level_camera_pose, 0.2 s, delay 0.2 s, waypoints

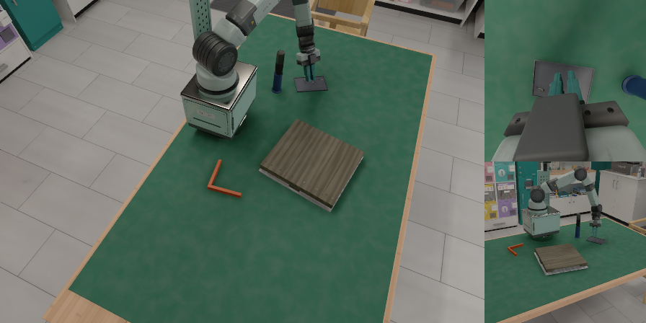R 316 1052 1177, 20 89 -40, -92 3 -39, 13. Camera 1108, 0 83 56, 100 0 0
R579763544520589460408503461013

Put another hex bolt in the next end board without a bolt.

R575764554512588455403500475013
